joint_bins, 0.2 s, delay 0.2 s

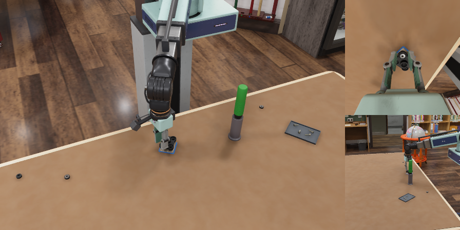R joints 32 75 45 48 0 -75 49, 506 -281 46, 0 0 -100, -99 -16 1, 28. Torso joints 685. Base. Camera 1267 -573 879, -69 30 -66, 40 92 0

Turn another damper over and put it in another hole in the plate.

128 129 128 128 128 127 128 63 128 128 128 128
